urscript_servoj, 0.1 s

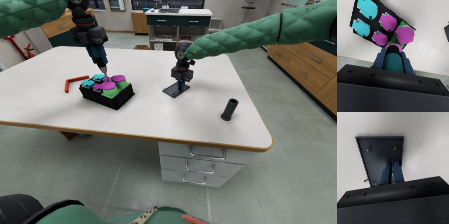R joints 111 23 -117 100 -74 69 95, 758 10 15, 0 0 -100, -42 -91 0, 9. L joints 111 67 -92 117 105 -101 52, 639 369 216, 0 -1 -100, 1 -100 1, 36. Torso joints 445. Base. Camera 141 12 445, 69 8 -72, 12 -99 0
servoj([1.9317, 0.3973, -2.0447, 1.7519, -1.2914, 1.1972, 1.6549]) # right
rq_move(235) # right
servoj([1.9393, 1.1745, -1.6069, 2.0494, 1.8349, -1.7634, 0.9097]) # left
rq_move(172) # left
set_torso([0.445])
set_base([0.000, 0.000, 0.0000])

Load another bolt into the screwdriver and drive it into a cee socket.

servoj([1.9315, 0.3969, -2.0454, 1.7518, -1.2926, 1.1966, 1.6556]) # right
rq_move(233) # right
servoj([1.9375, 1.1762, -1.6078, 2.0527, 1.8322, -1.7621, 0.9107]) # left
rq_move(186) # left
set_base([0.000, 0.000, 0.0001])
